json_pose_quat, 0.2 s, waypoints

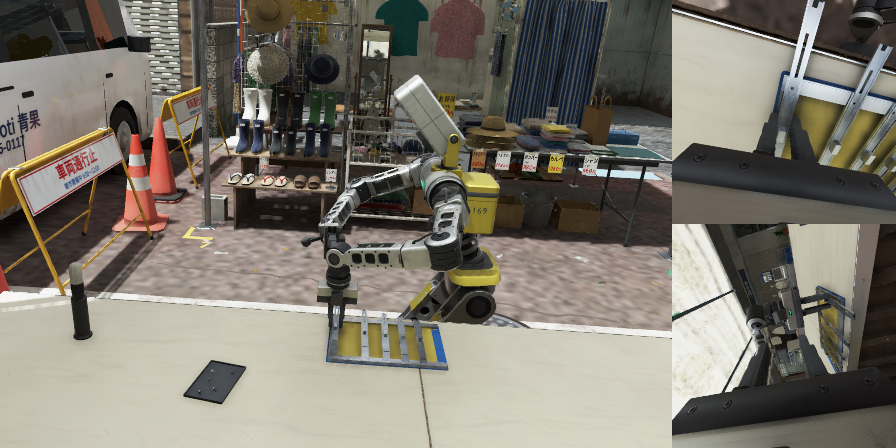R 391 198 909, -12 99 0, -1 0 -100, 40. L 368 409 784, 0 0 -100, -100 0 0, 18. Base. Camera 343 1839 1608, 3 -94 -34, -100 -5 5
{"right": {"position": [0.391, 0.198, 0.909], "rotation": [0.705, -0.706, -0.041, 0.046], "gripper": 0.040}, "left": {"position": [0.368, 0.409, 0.784], "rotation": [0.000, -0.708, 0.706, 0.000], "gripper": 0.018}, "base": [0.000, 0.000, 0.000]}

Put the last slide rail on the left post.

{"left": {"position": [0.369, 0.409, 0.781], "gripper": 0.000}}
